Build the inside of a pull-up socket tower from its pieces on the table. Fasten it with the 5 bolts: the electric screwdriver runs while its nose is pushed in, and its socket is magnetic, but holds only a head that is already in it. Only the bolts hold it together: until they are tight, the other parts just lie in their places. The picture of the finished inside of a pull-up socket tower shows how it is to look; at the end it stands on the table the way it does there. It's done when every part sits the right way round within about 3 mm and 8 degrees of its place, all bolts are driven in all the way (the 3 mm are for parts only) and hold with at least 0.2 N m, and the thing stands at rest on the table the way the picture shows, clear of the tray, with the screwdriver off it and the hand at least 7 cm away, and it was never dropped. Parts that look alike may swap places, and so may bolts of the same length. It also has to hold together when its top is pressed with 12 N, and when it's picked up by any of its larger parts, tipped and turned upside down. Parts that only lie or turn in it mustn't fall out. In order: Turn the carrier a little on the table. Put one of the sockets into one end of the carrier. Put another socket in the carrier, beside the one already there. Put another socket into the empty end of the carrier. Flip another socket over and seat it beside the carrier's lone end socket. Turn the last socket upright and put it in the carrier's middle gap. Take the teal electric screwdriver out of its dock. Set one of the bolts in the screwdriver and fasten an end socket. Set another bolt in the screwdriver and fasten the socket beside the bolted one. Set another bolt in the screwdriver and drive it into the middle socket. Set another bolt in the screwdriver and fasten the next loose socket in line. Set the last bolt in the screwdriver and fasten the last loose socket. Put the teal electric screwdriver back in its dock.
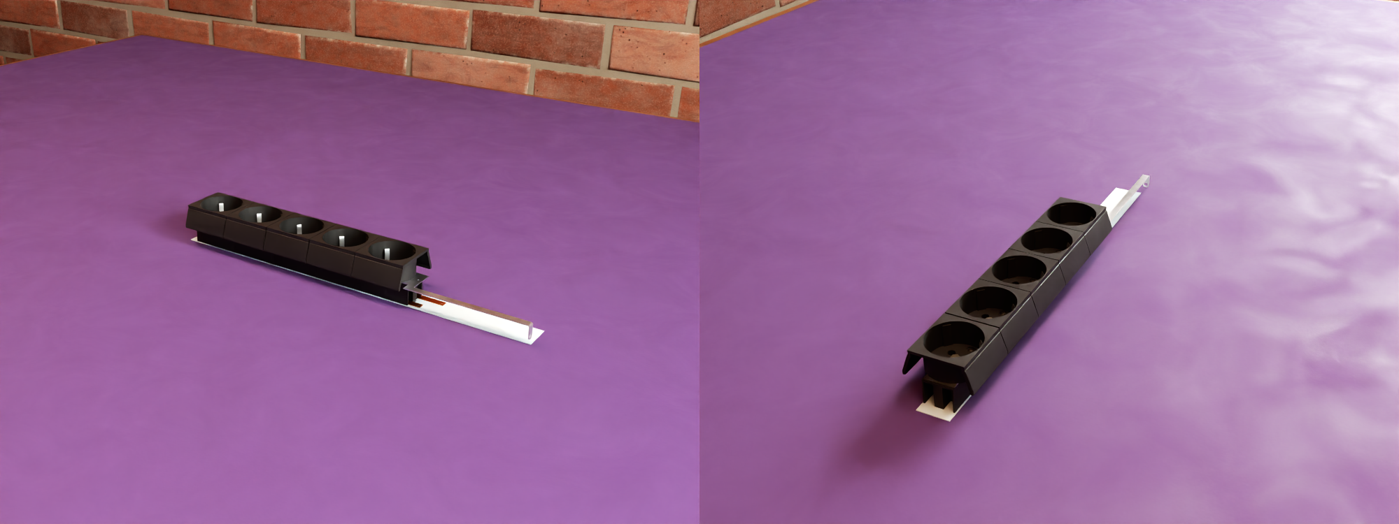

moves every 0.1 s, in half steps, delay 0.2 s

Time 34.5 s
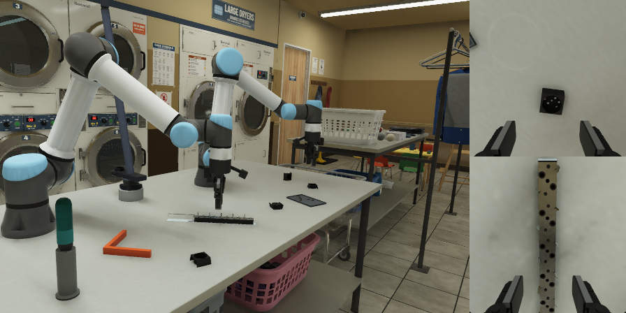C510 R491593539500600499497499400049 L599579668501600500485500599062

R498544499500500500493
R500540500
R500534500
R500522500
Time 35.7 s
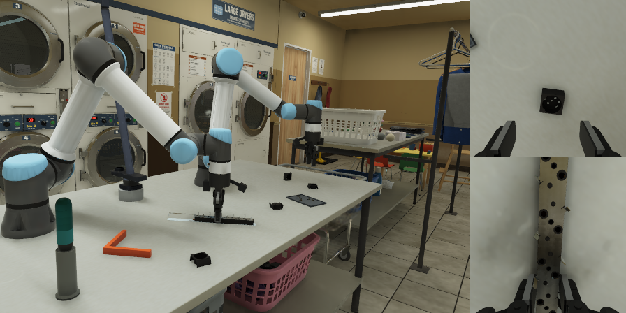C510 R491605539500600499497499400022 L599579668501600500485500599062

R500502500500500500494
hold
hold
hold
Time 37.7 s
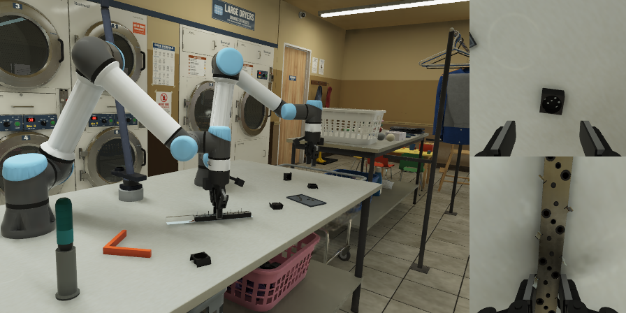C510 R490603542500600500544500410022 L599579668501600500485500599062

R499506502500488500500
R500508500
R500506500
R500504500500500500524
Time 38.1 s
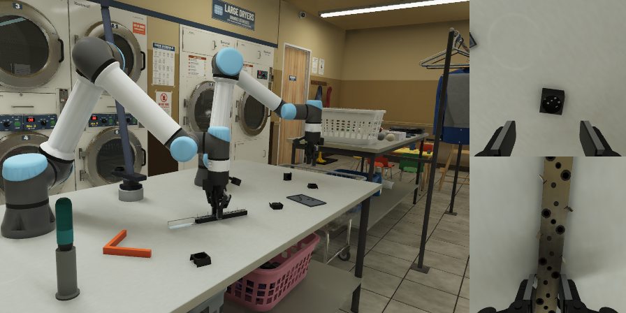C510 R489604543500600500561500421022 L599579668501600500485500599062

hold
hold
hold
hold
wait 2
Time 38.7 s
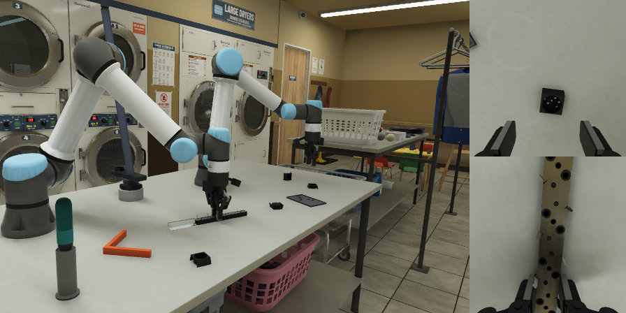C510 R489605543500600500561500421022 L599579668501600500485500599062

hold
R500500500500500500510
R500492500
R500482500500500500506
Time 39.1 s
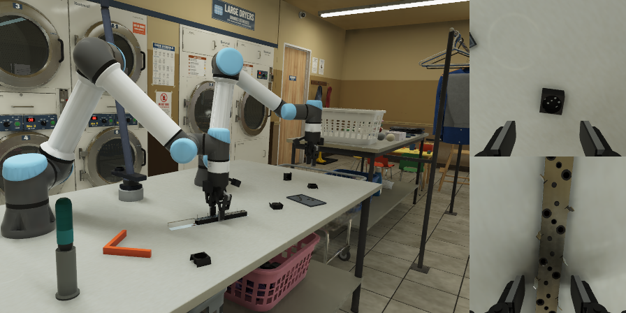C510 R489605543500600500561500421046 L599579668501600500485500599062

R502466501
R500450500
R500448500
R500462500
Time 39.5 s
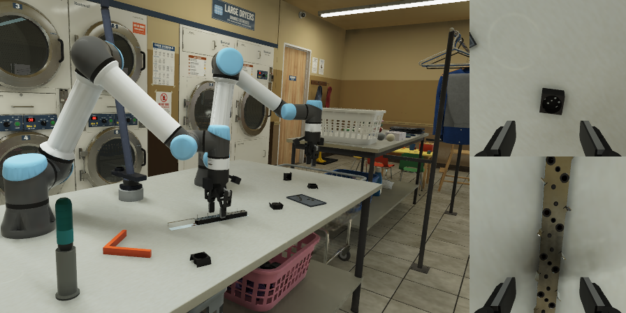C510 R489601543500600500561500421062 L599579668501600500485500599062

R500480500
R500492500
hold
hold
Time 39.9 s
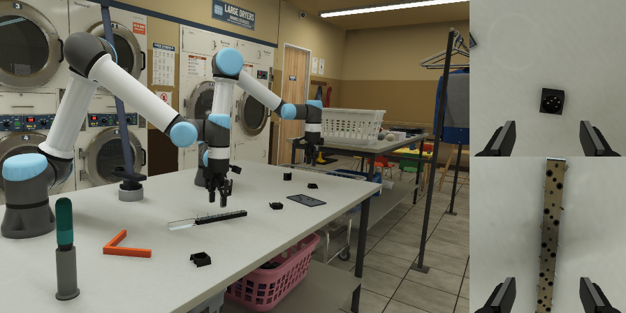C510 R490593543500600500561499421062 L599579668501600500485500599062

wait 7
R499496496
R498492485
R497490463
R495490442500502500500
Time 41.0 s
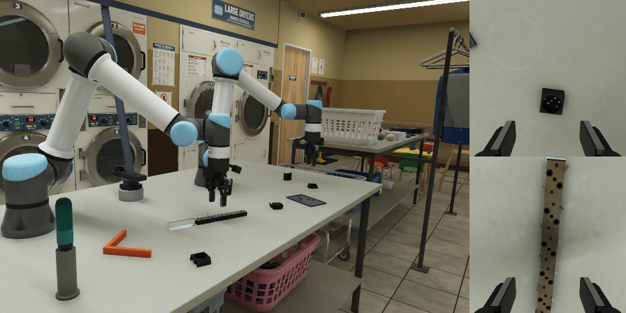C510 R489592543500600500561500421062 L599579668501600500485500599062

R493492420500504500500
R492496403500504500500
R490498395500504500500
R490500395500504500500
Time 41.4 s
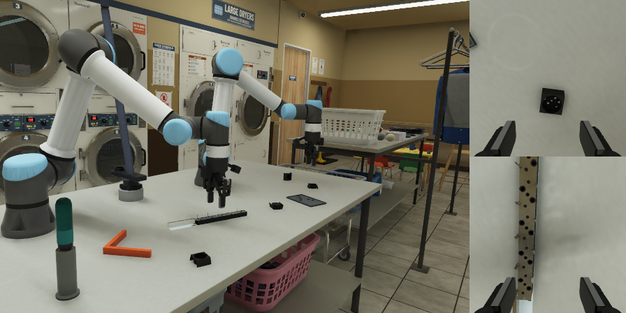C510 R488590531500600500560500420062 L599579668501600500485500599062

R490500397500504500500
R490500395498506501500
R490500395
R488502396499504502500
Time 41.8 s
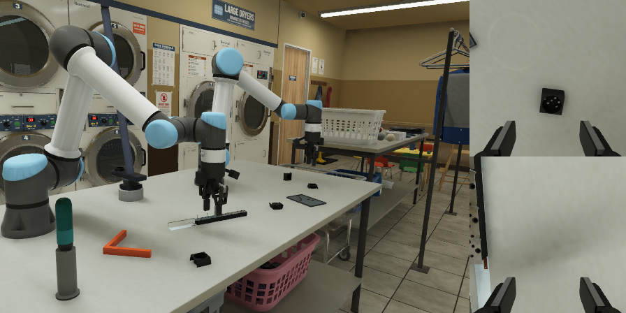C510 R486590508501600501558500418062 L599579668501600500485501599062

R488502394500504500500
R490502397498504499500
R491504401498504499500
R491508412500504500500
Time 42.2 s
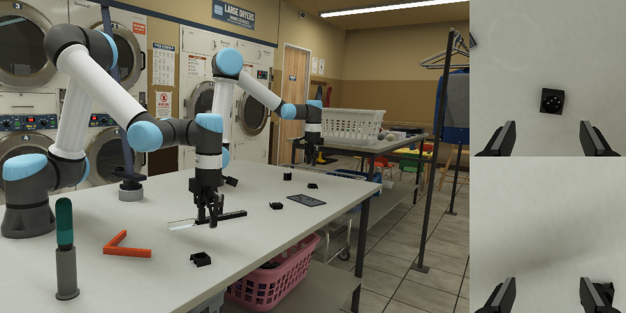C510 R484590485500600501555500416062 L599579668501600500485500599062

R494518431499504502500
R495530455
R498530479
R500522494
